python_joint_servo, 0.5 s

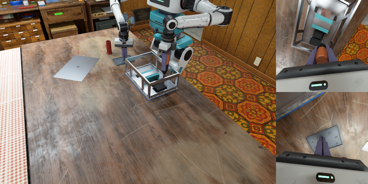R joints 86 5 -109 75 -87 74 22, 462 -2 776, -4 -5 -100, 74 -68 0, 2. L joints 97 69 -98 96 -88 89 -42, 456 403 911, 0 0 -100, -94 -35 0, 34. Torso joints 336. Base. Camera 1174 1041 1522, -48 -59 -65, -78 63 0
right.servo_j([1.501, 0.089, -1.894, 1.304, -1.526, 1.292, 0.390])
right.gripper.move(0.002)
left.servo_j([1.698, 1.197, -1.704, 1.677, -1.531, 1.549, -0.736])
left.gripper.move(0.034)
torso.move(0.336)
base.move(0.000, 0.000, 0.000)

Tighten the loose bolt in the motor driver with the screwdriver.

right.servo_j([1.496, 0.084, -1.897, 1.293, -1.524, 1.294, 0.385])
right.gripper.move(0.000)
left.servo_j([1.686, 1.199, -1.709, 1.675, -1.533, 1.529, -0.741])
left.gripper.move(0.024)
